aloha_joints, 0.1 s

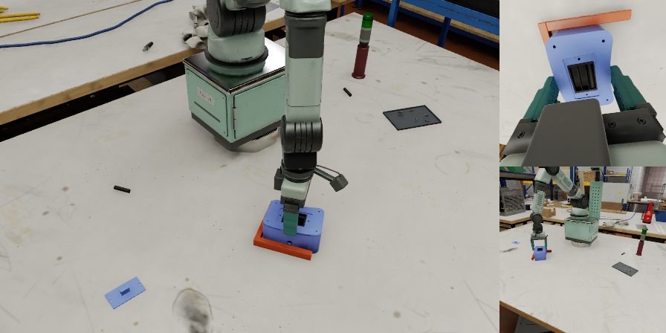R joints 16 47 -5 119 18 14 108, 381 -166 71, 0 1 -100, -58 82 1, 81. Camera 875 -688 816, -59 48 -65, 63 78 0
[0.271, 0.827, -0.090, 2.084, 0.306, 0.244, 1.892, 0.86]

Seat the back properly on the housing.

[0.273, 0.828, -0.091, 2.081, 0.305, 0.247, 1.890, 0.75]
